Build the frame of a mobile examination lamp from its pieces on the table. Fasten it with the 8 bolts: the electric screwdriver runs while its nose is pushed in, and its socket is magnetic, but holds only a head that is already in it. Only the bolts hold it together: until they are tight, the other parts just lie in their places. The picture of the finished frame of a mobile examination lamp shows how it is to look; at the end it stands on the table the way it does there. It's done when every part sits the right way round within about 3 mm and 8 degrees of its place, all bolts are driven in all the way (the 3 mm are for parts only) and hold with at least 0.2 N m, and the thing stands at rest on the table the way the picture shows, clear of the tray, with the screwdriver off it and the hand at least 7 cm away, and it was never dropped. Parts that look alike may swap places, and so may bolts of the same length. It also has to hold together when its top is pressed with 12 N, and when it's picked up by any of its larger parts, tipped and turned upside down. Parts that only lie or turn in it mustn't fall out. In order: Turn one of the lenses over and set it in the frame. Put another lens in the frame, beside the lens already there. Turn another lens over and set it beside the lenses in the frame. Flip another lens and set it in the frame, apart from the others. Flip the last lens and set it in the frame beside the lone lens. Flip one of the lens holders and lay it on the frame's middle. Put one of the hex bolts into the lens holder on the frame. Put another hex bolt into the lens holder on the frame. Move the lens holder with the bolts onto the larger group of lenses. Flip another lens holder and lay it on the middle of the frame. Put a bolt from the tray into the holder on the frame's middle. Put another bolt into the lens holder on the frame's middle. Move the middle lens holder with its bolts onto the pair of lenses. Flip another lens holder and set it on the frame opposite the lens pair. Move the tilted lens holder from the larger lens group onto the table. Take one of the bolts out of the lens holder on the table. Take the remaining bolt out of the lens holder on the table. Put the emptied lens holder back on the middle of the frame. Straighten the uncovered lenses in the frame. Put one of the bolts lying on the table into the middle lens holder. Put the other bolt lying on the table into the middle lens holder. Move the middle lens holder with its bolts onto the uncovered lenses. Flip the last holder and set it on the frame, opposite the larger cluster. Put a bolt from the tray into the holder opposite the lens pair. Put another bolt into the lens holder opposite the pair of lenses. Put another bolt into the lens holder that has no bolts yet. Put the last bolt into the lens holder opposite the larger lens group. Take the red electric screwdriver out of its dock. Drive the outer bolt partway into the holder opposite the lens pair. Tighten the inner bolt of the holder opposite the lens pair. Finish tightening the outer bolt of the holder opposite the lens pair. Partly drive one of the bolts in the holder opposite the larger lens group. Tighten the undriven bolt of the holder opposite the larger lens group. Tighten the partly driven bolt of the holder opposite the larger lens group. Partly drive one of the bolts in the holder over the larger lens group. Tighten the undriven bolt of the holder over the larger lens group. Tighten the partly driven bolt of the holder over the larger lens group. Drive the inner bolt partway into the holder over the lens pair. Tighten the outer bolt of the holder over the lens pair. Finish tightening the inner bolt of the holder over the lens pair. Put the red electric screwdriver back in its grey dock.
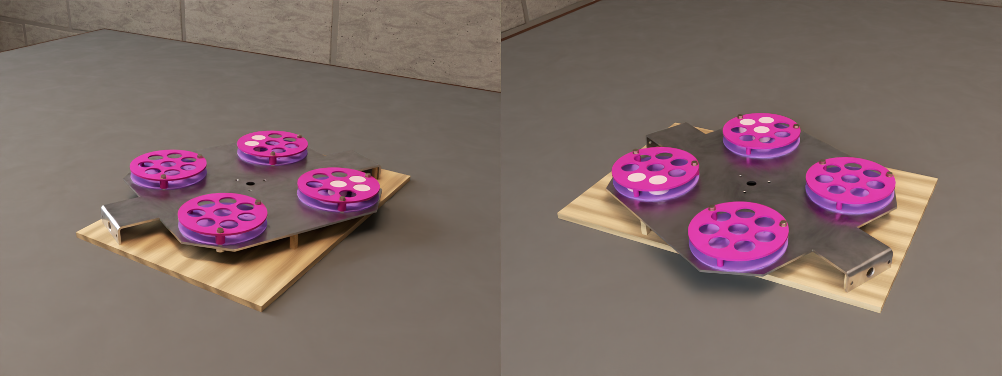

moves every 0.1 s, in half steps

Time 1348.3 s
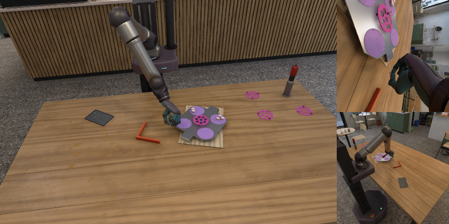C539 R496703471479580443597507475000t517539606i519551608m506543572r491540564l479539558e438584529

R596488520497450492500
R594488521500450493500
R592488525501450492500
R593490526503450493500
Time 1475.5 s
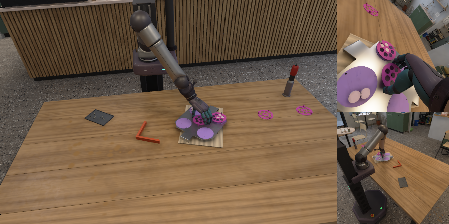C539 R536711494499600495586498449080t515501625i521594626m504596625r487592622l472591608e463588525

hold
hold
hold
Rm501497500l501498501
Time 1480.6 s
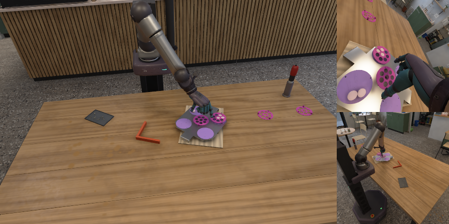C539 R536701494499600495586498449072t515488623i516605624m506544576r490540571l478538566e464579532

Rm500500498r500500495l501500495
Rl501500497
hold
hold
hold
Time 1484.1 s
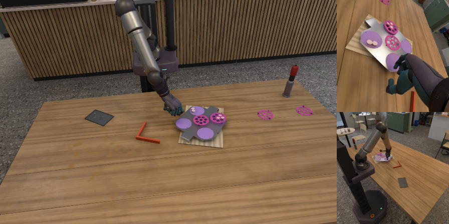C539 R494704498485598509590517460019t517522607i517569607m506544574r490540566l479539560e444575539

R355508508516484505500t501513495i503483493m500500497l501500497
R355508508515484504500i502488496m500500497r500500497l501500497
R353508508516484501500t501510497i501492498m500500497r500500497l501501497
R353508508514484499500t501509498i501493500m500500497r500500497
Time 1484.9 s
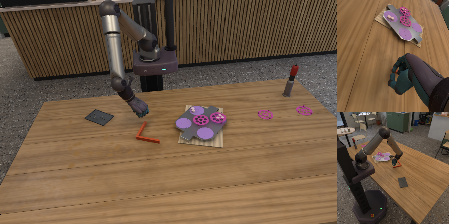C539 R448707501482596521595523480000t518536605i519558607m506543573r490540564l479539558e423580543

R355508511513482491500i499503501m500500501r500500502l500500502
R355508511513482491500
R353508512512482489500
R353508512511482487500
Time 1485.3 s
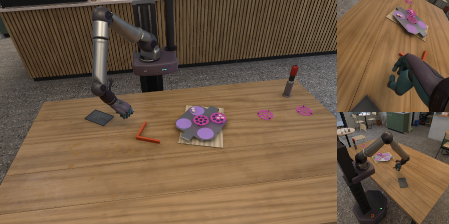C539 R425708503485595526598518491003t518534606i518560608m506543574r490540566l479539560e413587544

R353508512509484486500
R353510512511484485500
R355510511511484485500
R359510510510484483500
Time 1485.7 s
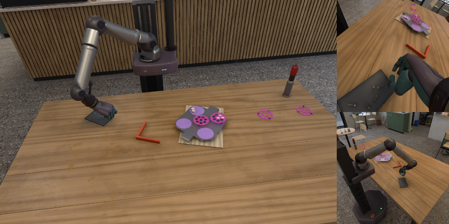C539 R402709505490595530599510501004t518534606i518561608m506543574r490540566l479539560e402598545

R374508510508486484500
R394506510507488485500
R423504509506490491500
R449502508504492495500
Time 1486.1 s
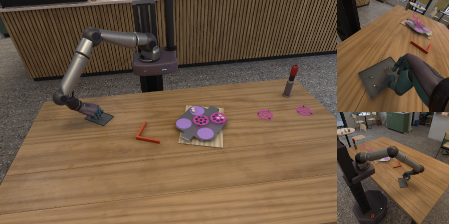C539 R384711506496594533600501508004t518534606i518561608m506543574r490540566l479539560e396611544

R474500504
R488500504502498499500
hold
hold
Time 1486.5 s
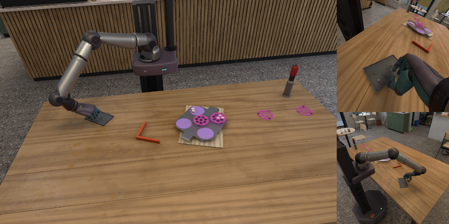C539 R381711507497594534600500510004t518534606i518561608m506543574r490540566l479539560e395614543

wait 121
R501500502
R502504506
R499512513
R499524523
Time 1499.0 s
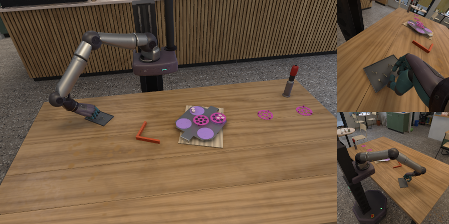C539 R381712507497594534600500510004t518534606i518561608m506543574r490540566l479539560e395614543

R497534530
R497540530
R498540524
R499534516
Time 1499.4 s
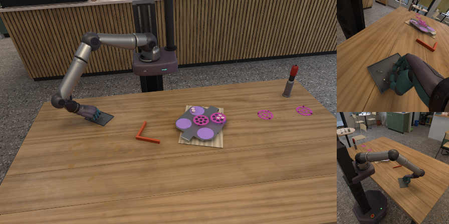C539 R380718511497594534600500510004t518534606i518561608m506543574r490540566l479539560e393616544

R501526509
R501518504
hold
hold
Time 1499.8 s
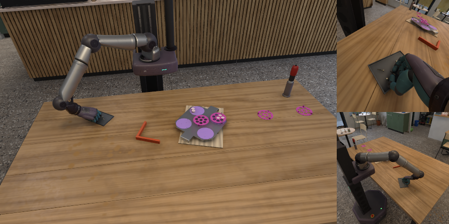C539 R380721512497594534600500510004t518534606i518561608m506543574r490540566l479539560e392619544

R503500500
hold
hold
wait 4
Ri500501500
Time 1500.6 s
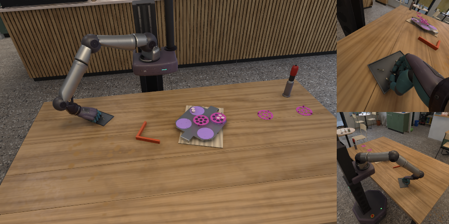C539 R380721512497594534600500510003t518534606i518560608m506543574r490540566l479539560e392619544

hold
hold
Rt499504501i500496501
hold
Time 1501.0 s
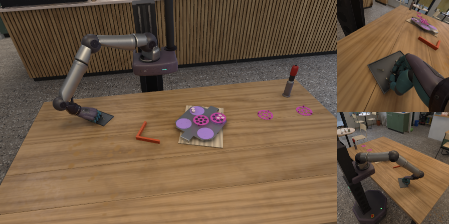C539 R380721512497594534600500510002t518534606i518560608m506543574r490540566l479539560e392619544

Ri501495500
Rt500502500i501495500
Ri500495500
Rt500502500i500496500
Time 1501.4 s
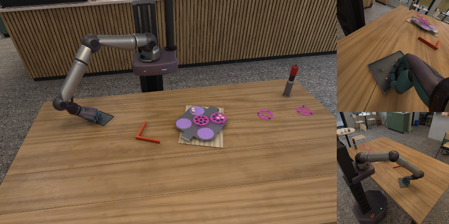C539 R380721512497594534600500510000t517538606i519553608m506543574r490540566l479539560e392619544

Rt500503500
Rt500499500i500499500
Rt500500499i500498498m500500499r500500499l500500499
Rm500500498r500500498l500500498
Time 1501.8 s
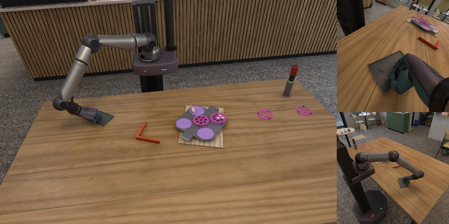C539 R380721512497594534600500510000t518538606i519552608m506543574r490540566l479539559e392619544

Rt500502499i500498499m500500497r500500497
Rl501501498
Rm500500498r500501498
Rl500501498
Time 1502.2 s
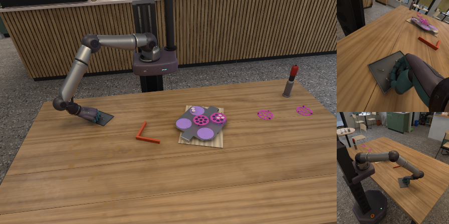C539 R380721512497594534600500510000t517539606i519552608m507543570r490541562l479540556e392619544

Rm500500499
R501496502
R501492502r500500499
R501488502
R501486502
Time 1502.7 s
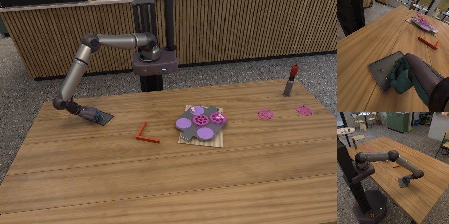C539 R380720512497594534600500510000t517539606i519552608m507543570r490541561l478540555e393618544

R501486502
R500488503
hold
hold
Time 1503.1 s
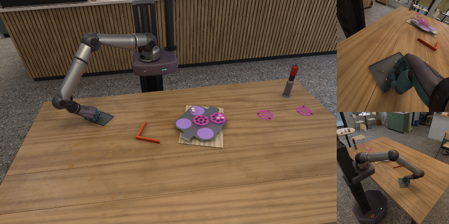C539 R380719512497594534600500510000t517539606i519552608m507543570r490541561l478540555e393617545

R502498503
hold
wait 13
Rt500501500
R501494502
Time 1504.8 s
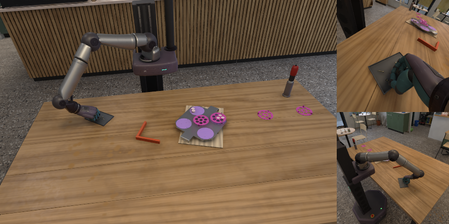C539 R380719512497594534600500510000t517539606i519552608m507543570r490541561l478540555e393617545

R503490500r500500501l500500501
R512482499497504502500m500500501
R526478498495506504500r500500501
R549472496492512506500r500500501l501499501
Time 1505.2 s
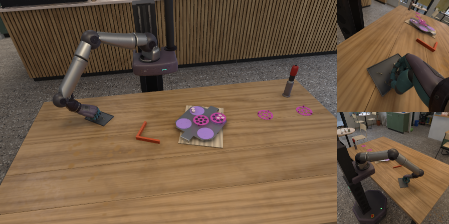C539 R382717512496594533600501508000t517539606i519552608m507543570r490541562l478540556e393614545

R573470494489516508500m500500501
R599472493485522511500
R619478490481528511500i500499500r500500501
R632482491479532512500l500500501
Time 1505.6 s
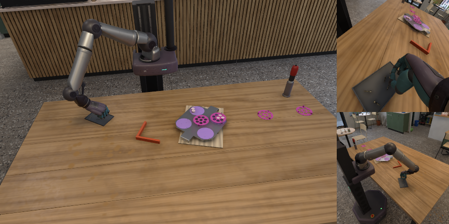C539 R397713510494596526600507496000t517539606i519552608m507543571r490541563l479539557e397601549

R636484490478532514500
R641484490479534515500i500499499
R642484491479534515500m499500501
R642484491478534514500e556430516
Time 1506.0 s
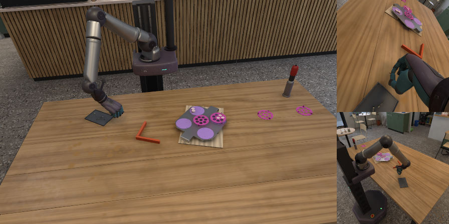C539 R418711507490598517596514477000t517539606i519552608m506543572r490541564l479539558e404588553

R642484491478532514500
R641484490478532514500
R639486491479534515500
R639486491479534515500
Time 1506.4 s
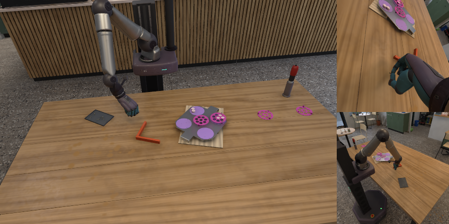C539 R438709505485599509590517461000t517539606i519552608m506543572r490541564l479539558e413579554

R639486491478534514500
R639486491478532514500
R639488491478532514500
R641488490479532515500
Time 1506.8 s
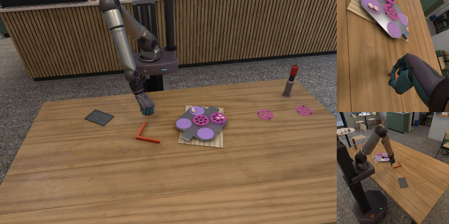C539 R462707502477597500579519441000t517539606i519552608m506543572r490541564l479539558e424574551

R641488490477532516500e626482453
R642488488477532516500
R641486490477534516500
R641486490476534515500
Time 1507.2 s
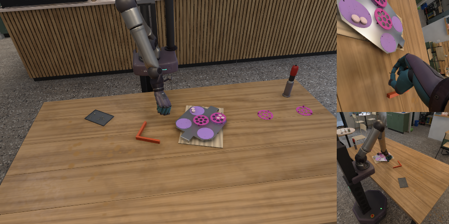C539 R484705499468595494565517426000t517539606i519552608m506543572r490541564l479539558e446571543

R641484487476534515500e652506479
R641486487476532515500
R641488487479532515500
R641490490479532515500
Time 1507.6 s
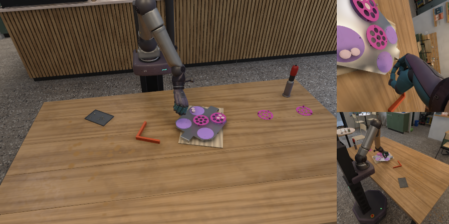C539 R503703496460591489551512415000t518539606i519552608m506543572r490541564l479539558e469573539

R641490490479532515500
R639490491479532515500
R633490490481532514500
R620490492482528513500
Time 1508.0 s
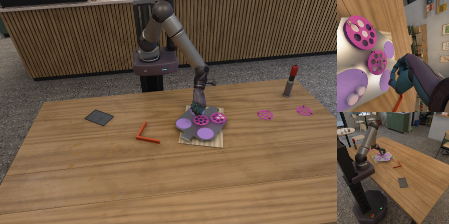C539 R527701493450586487533505406000t518539606i519552608m506543572r490541564l479539558e488581537

R603492492484524512500
R578494495487518509500
R555494497490514507500
hold
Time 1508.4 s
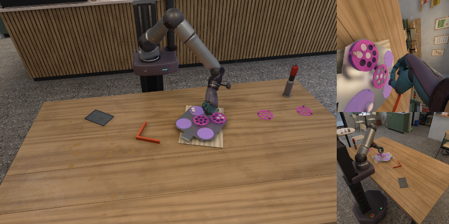C539 R539700492444582487523500403000t518539606i519551608m506543572r490541564l479539558e501589536

R513496501
hold
hold
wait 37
R498500501500500503500
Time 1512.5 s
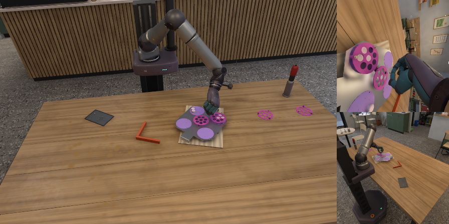C539 R541700492444582487522500402000t518539606i519551608m506543572r490541564l479539558e502590536

R501502502499500508500
R504508502496500518500
R507512503493500527500
R508518504491500536500
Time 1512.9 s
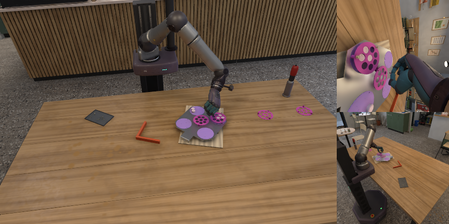C539 R541701492438577486522500402000t518539606i519551608m506543572r490541564l479539558e506593537

R508522504491500541500
R508524504488500545500
R508524504488500545500
R508524504489498543500
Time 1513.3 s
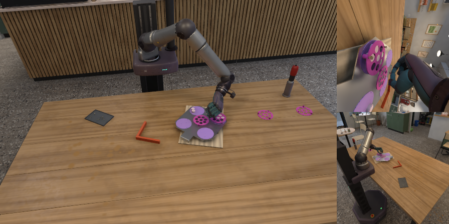C539 R542704492422560483522500402000t518539606i519551608m506543572r490541564l479539558e516604538

R506524505490498537500
R504524505493498527500
R502522503
R501518502
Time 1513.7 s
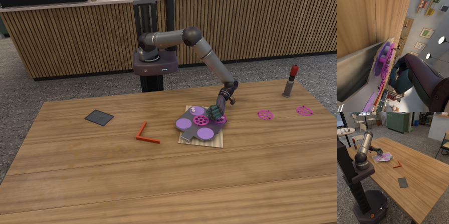C539 R543708493413545480522500403000t518539606i519551608m506543572r490541564l479539558e524614540

R500512500
hold
R498502501
hold
